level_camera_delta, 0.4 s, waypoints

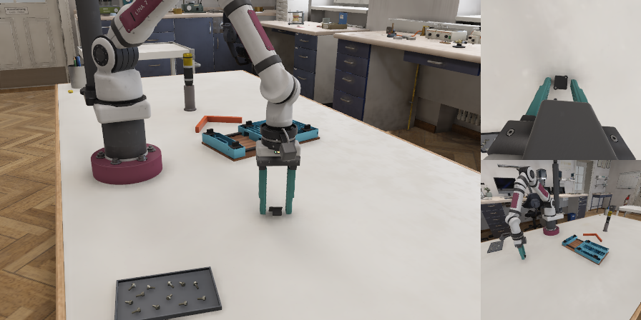R 71 409 749, 0 100 0, 100 0 3, 40. Camera 1186, 0 38 93, 100 0 0

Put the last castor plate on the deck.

R500500500500500500494
